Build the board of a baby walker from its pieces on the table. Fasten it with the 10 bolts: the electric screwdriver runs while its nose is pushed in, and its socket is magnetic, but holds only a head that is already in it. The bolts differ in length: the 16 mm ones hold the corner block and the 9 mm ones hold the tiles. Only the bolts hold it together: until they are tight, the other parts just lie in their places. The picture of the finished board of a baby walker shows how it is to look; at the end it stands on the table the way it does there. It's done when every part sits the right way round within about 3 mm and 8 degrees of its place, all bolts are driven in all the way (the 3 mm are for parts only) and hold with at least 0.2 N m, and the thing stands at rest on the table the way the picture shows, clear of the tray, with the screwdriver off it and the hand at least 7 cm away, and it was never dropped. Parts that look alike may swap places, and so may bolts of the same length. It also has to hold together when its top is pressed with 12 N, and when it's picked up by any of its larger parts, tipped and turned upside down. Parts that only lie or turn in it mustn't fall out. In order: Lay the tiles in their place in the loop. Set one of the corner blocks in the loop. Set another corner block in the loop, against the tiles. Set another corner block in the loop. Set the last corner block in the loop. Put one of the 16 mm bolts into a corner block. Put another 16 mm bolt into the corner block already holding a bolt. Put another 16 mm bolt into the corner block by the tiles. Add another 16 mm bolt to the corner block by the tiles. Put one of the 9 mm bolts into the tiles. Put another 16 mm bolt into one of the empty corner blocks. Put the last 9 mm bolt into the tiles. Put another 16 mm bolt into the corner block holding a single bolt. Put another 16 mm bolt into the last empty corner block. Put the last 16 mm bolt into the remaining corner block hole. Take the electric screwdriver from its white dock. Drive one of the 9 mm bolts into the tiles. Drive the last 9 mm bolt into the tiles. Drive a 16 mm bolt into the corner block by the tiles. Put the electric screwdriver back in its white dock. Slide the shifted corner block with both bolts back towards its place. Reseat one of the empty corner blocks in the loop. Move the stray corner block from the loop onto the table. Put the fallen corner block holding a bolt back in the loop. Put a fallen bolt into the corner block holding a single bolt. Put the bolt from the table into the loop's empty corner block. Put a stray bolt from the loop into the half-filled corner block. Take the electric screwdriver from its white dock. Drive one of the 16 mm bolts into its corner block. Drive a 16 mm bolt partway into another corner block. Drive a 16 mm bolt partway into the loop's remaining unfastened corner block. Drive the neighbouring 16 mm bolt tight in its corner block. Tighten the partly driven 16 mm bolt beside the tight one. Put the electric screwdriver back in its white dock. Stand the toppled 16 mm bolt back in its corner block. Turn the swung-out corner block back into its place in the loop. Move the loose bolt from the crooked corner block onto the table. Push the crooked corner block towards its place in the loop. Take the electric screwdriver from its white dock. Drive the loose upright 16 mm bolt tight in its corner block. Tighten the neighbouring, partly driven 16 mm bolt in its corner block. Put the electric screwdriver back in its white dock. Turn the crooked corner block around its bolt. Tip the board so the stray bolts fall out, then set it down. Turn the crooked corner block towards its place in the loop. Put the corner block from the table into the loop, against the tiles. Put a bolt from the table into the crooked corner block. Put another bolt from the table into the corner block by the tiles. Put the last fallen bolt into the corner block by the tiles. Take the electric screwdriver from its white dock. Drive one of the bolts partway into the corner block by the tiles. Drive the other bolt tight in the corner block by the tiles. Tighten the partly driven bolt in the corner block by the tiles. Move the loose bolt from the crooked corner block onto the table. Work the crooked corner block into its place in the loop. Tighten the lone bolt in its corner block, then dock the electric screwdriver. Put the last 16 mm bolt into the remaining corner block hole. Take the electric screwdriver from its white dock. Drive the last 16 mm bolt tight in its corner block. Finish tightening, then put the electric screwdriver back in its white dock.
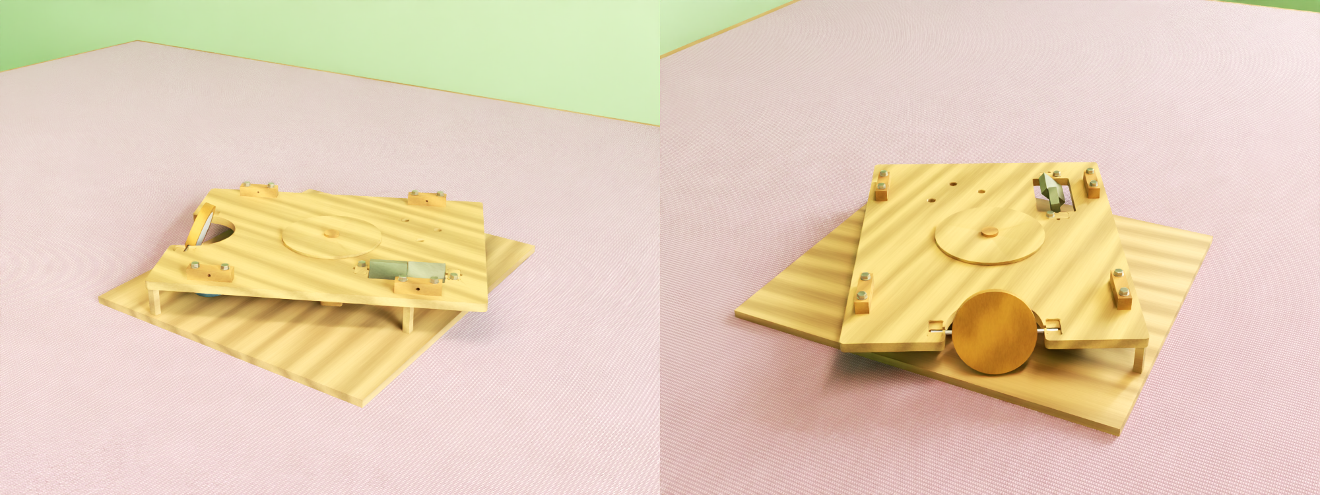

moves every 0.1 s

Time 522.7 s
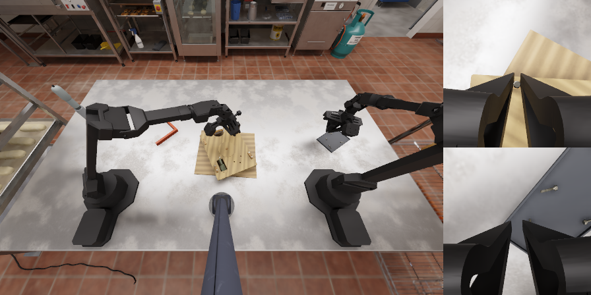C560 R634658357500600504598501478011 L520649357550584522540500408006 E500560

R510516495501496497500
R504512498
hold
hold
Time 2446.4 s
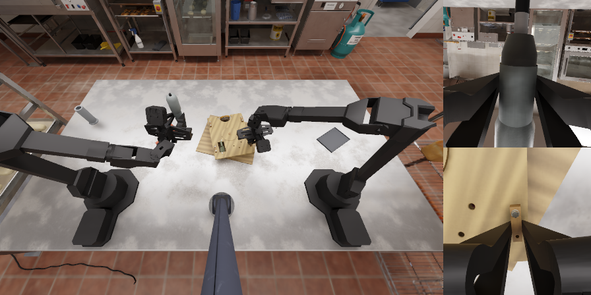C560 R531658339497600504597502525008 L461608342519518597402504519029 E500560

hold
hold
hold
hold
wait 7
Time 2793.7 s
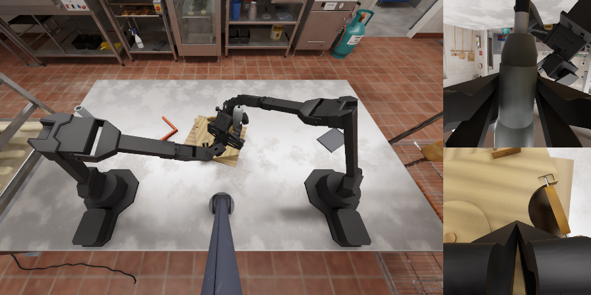C560 R488657370441580508506495600000 L517623343558520579419503559029 E500560

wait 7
L501490498
L501491499
hold
L501492499
hold
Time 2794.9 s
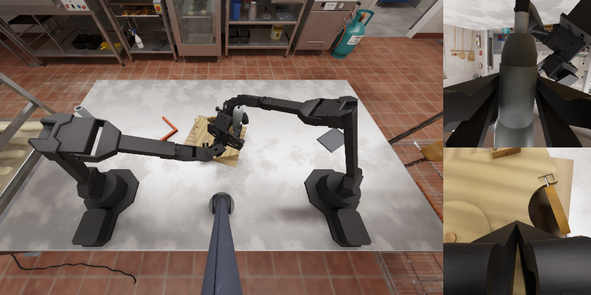C560 R488657370441580508506495600000 L517623343558520579419503559029 E500560

L501492499
hold
L501491499
L501491499
hold
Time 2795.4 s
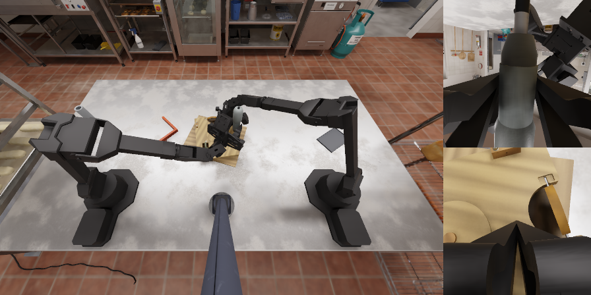C560 R488657370441580508506495600000 L517624343558520579419503559029 E500560

L501491499
hold
hold
hold
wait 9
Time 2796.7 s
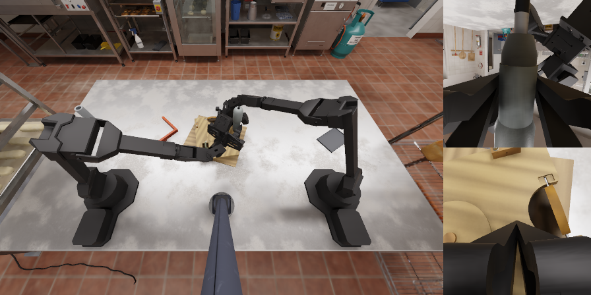C560 R488657370441580508506495600000 L517624343558520579419503559029 E500560

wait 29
L501489500
L501479500501500496500
L501468500502500494500
L501464499
L502463498
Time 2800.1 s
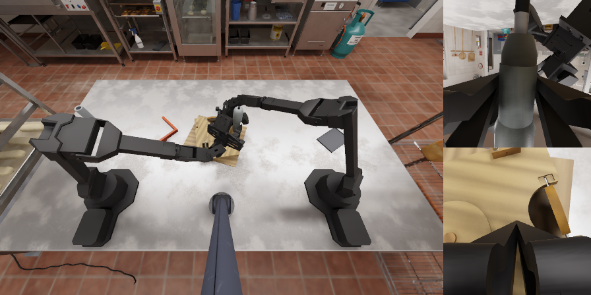C560 R488657370441580508506495600000 L517623343558520579419502559029 E500560

L502462498502501493500
L502464497
L502475498502501495500
L501486499502501497500
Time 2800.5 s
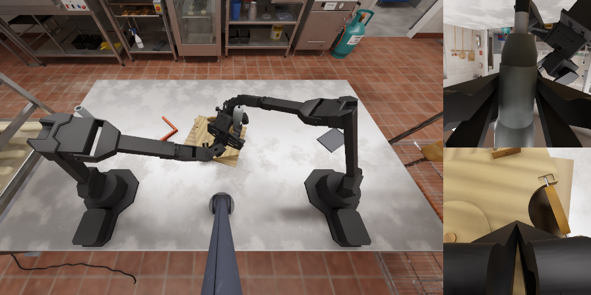C560 R488657370441580508506495600000 L517622343558520579419502559029 E500560

L502489499
L501491499502500498500
hold
L501492499
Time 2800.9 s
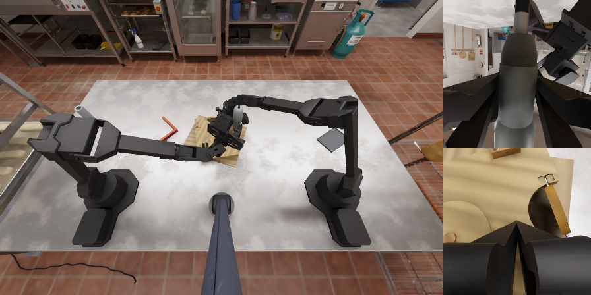C560 R488657370441580508506495600000 L517622343558519579419502559029 E500560

hold
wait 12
L501490500
hold
L501491499
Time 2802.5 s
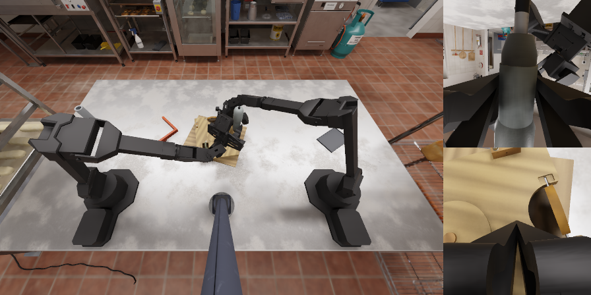C560 R488657370441580508506495600000 L517623342558519579419502559029 E500560

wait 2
L501490499
L501491499
hold
L501491499
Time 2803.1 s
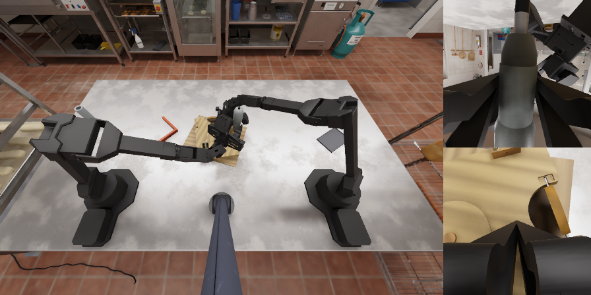C560 R488657370441580508506495600000 L517623342558519579419502559029 E500560

hold
hold
L501490499
hold
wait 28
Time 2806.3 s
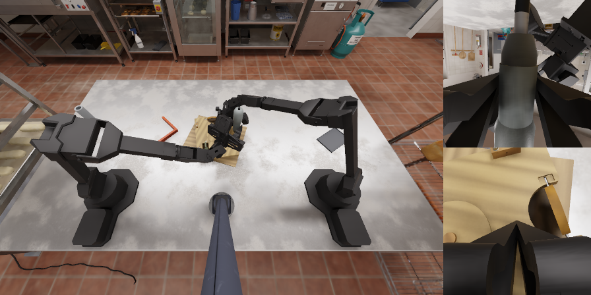C560 R488657370441580508506495600000 L517624342558519579419502559029 E500560

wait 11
L501490500
L500493500501500499500
L499497500500500499500
L499502500500500500500
L498506500499500500500
L498509500499499501500
L498512500498499502500
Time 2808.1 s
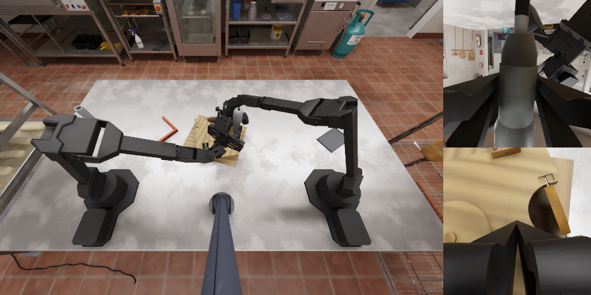C560 R488657370441580508506495600000 L517625342558519579419502559029 E500560

L498512499
hold
L500506498500500502500
L501504499
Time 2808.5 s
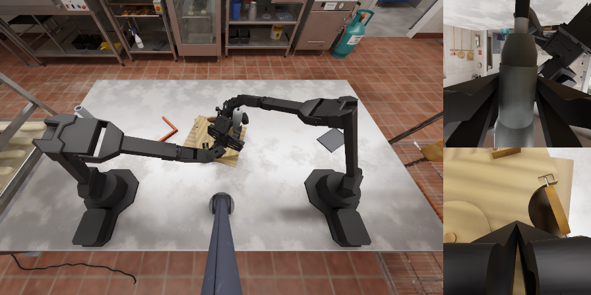C560 R488657370441580508506495600000 L517625343557520580419503558029 E500560

L501503499
hold
L501504499499500501500
hold
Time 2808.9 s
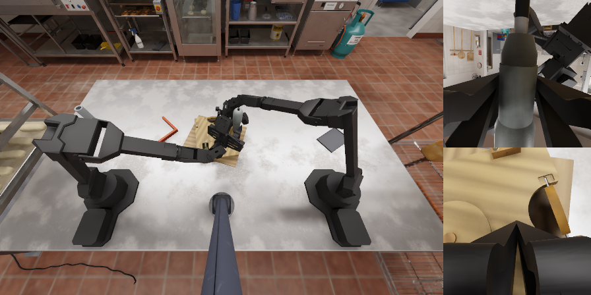C560 R488657370441580508506495600000 L517625343557520580419503558029 E500560

hold
hold
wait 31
L501494499500500499500
L501476500501500496500
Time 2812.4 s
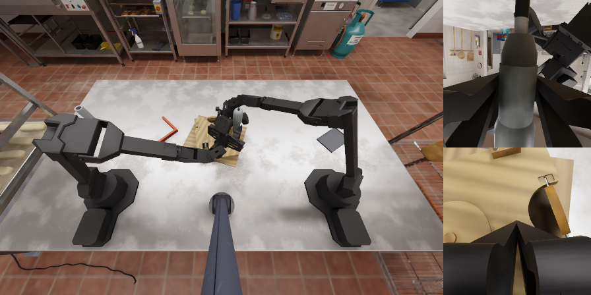C560 R488657370441580508506495600000 L517625343557520580419502558029 E500560

L501464500502500494500
L501460501502500492500
L501457500
L502454500503501492500
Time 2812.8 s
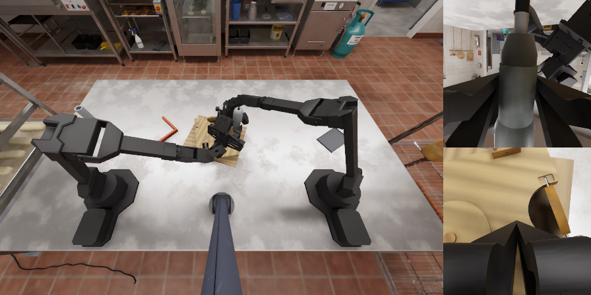C560 R488657370441580508506495600000 L517624343557520580418503558029 E500560

L502451500
L501450500
L500456499
L500460500501500494500
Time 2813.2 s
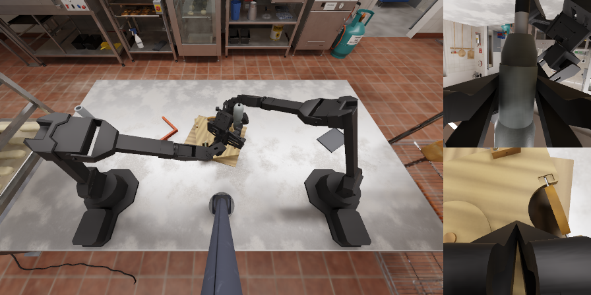C560 R488657370441580508506495600000 L517619343558518580419503558029 E500560

L500459500
L500458499
L500457499
hold
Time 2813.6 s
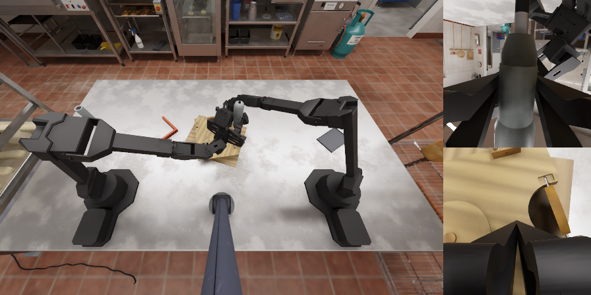C560 R488657370441580508506495600000 L517616343557519580419503558029 E500560

hold
hold
hold
hold
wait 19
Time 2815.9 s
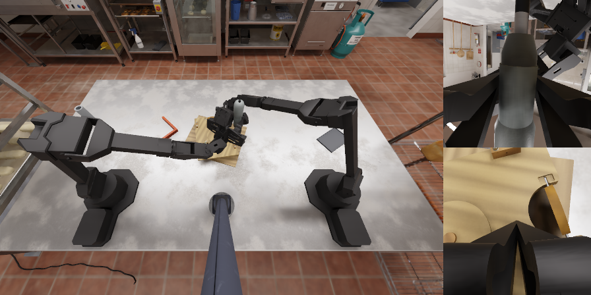C560 R488657370441580508506495600000 L517615343557519580418503558029 E500560

hold
hold
hold
hold
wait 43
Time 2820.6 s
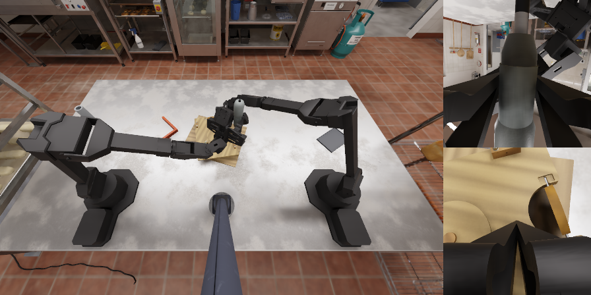C560 R488657370441580508506495600000 L517615343557519580419503558029 E500560

hold
hold
hold
hold
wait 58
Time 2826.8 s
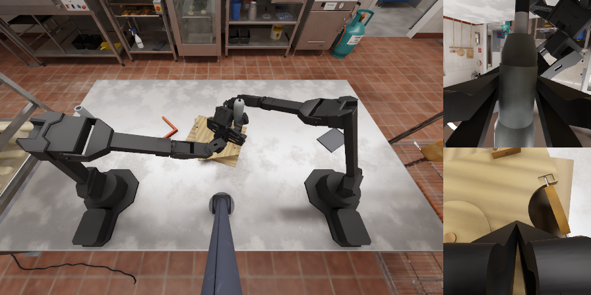C560 R488657370441580508506495600000 L517614343558518580419504558029 E500560

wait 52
R502506498500499498500
R499493501501500501500
R497480502502500503500
R495469503503500504500
R496457503
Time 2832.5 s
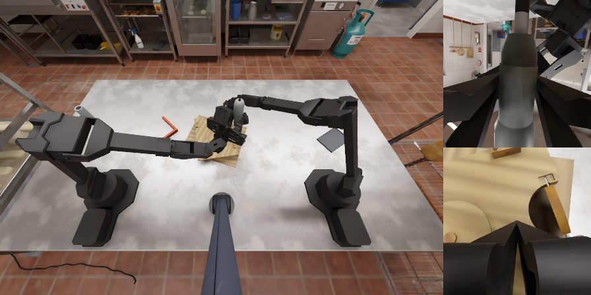C560 R488657370441581508506495600000 L517614343558518580419504558029 E500560

R501446505502502504500
R511438507502505503500
R528441509500509499500
R544450510497513496530 L498475501
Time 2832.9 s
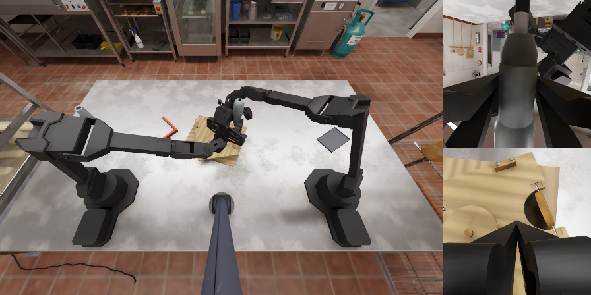C560 R493646371443582509512497599000 L517614343558518580419504558029 E500560

R556461509496515493500 L496477507502498496500
R561469508495517492500 L491477516502496496500
R561472506496517492500 L483471528502492495500
R561474504497518492500 L474467540503489494500
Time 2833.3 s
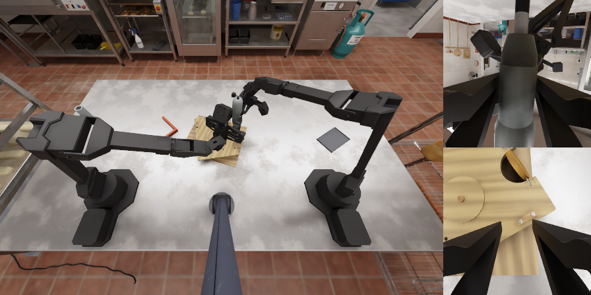C560 R512641373455588512531503595030 L515614347555518582416503555029 E500560

R561475502497518492500 L466466548503486494500
R561476500497519492500 L460465552503484494500
R561477499498519492500 L456467553503484494500
R561479498498519492500 L454469552503483495500
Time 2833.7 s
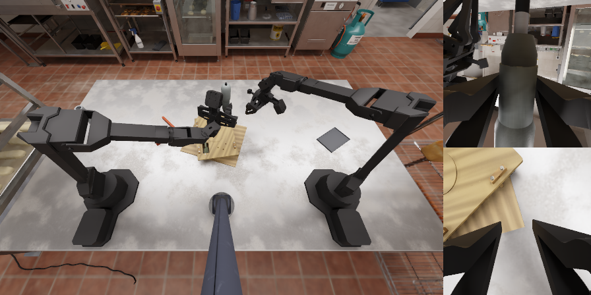C560 R531638373468594515552504586030 L504612363541517590409504541029 E500560

R560480495499519492500 L452469552503483495500
R558481494499518492500 L451469551503483495500
R553482493500517493500 L449469548504484495500
R545484493500514494500 L447468546504484495500
